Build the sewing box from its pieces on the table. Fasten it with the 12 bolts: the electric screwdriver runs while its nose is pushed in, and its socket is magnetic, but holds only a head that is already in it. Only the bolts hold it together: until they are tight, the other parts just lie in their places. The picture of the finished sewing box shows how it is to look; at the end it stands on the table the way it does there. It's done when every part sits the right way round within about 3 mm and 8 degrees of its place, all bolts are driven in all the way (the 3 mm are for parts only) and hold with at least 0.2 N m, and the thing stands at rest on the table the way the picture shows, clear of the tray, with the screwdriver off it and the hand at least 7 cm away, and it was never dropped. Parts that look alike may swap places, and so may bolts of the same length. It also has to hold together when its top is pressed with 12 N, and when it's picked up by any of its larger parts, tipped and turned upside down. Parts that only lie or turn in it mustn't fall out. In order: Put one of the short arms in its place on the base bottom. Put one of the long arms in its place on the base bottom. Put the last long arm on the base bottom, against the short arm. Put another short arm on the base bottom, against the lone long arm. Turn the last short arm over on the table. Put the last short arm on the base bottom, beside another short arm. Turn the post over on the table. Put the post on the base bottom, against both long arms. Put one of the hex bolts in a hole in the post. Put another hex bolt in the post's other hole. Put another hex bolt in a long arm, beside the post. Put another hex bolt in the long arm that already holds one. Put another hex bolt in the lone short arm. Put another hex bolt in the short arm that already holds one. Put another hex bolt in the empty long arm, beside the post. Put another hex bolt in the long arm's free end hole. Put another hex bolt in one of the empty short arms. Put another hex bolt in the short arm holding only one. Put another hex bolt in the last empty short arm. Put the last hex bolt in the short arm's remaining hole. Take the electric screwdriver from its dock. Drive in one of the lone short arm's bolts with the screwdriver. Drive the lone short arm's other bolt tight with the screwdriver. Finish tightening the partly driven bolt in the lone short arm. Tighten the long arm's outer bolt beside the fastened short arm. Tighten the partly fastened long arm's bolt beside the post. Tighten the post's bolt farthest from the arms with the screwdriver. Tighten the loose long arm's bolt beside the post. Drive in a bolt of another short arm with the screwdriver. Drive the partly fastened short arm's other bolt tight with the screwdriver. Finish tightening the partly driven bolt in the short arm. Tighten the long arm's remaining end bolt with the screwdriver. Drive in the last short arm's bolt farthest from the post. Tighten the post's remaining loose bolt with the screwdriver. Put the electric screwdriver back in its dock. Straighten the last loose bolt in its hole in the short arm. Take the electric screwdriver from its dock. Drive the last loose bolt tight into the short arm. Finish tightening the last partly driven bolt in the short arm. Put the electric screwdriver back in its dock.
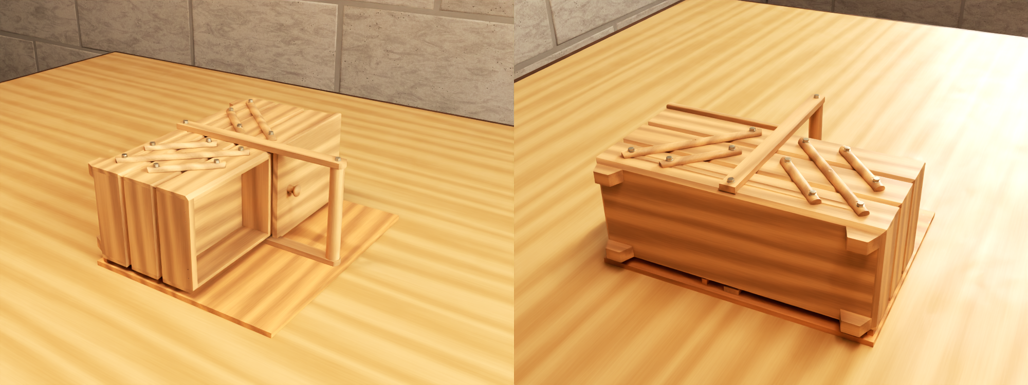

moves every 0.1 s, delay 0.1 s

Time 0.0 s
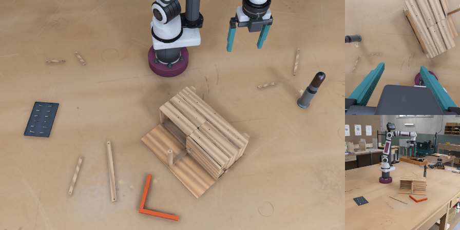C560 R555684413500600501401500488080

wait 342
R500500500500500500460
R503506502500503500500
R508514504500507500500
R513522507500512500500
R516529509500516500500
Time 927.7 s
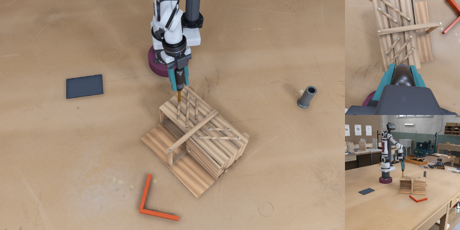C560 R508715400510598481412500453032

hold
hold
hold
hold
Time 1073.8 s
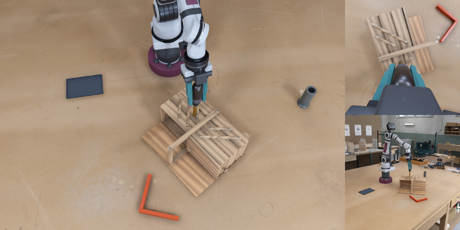C560 R520714384505598480405498468033

hold
hold
hold
hold
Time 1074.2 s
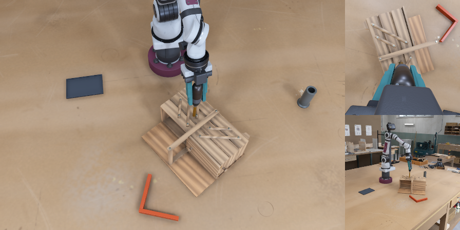C560 R520714384505598480405498468033

hold
hold
hold
hold
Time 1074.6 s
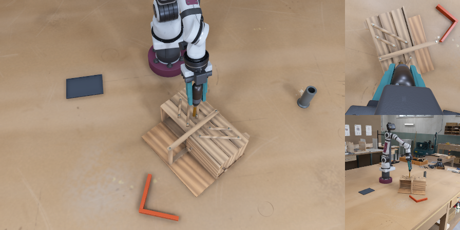C560 R520714384505598480405498468033

hold
hold
hold
hold
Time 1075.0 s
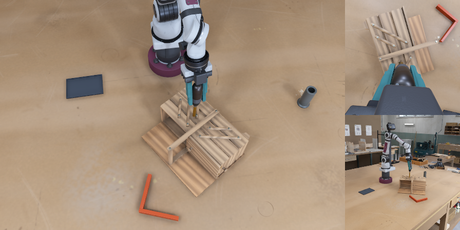C560 R520714384505598480405498468033

hold
hold
hold
hold
hold
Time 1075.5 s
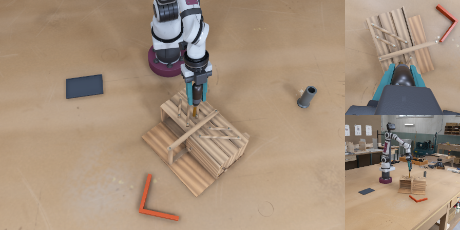C560 R520714384505598480405498468033

hold
hold
hold
hold
hold
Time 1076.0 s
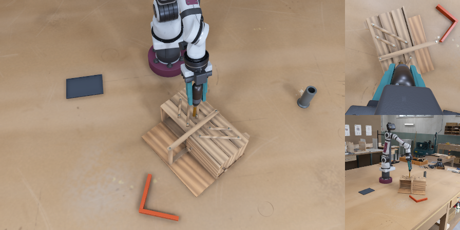C560 R520714384505598480405498468033

hold
hold
hold
hold
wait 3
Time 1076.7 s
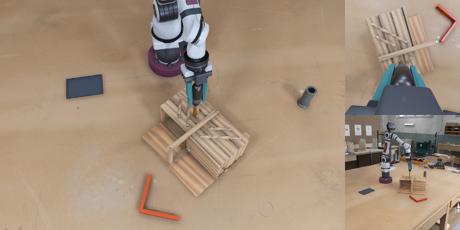C560 R520714384505598480405498468033

hold
hold
hold
hold
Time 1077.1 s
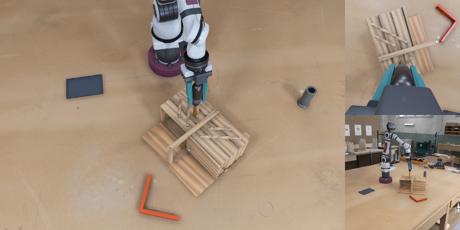C560 R520714384505598480405498468033

hold
hold
hold
hold
